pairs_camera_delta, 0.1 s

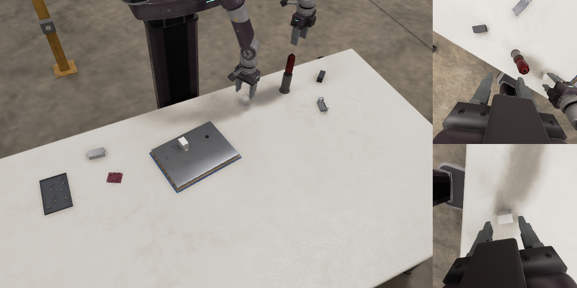R 122 -222 1593, -2 61 79, 80 49 -35, 58. L 333 -429 1527, -1 61 79, -67 58 -46, 52. Base. Camera 1193, 2 -61 -79

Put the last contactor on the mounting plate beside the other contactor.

R: position x=+0 y=+5 z=+5 rotation rx=+0.0 ry=+0.3 rz=-0.2 | L: position x=+0 y=+0 z=+0
